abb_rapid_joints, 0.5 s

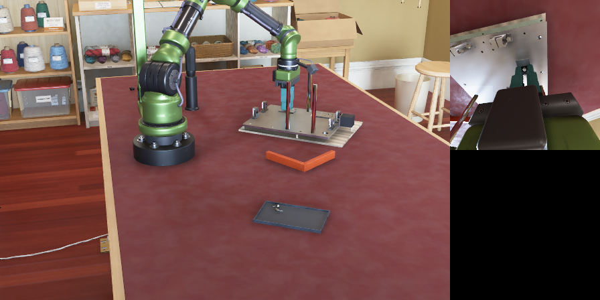R joints -51 44 -36 91 -133 -63 62, 423 210 43, 0 0 -100, 64 77 0, 12. Camera -162 -1522 617, 20 91 -37, 98 -22 -1
MoveAbsJ [-51.0,44.2,-35.5,91.2,-132.5,-63.3,62.0], vmax, fine, tool0;
g_MoveTo 12.2;

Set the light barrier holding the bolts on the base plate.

g_MoveTo 27.2;
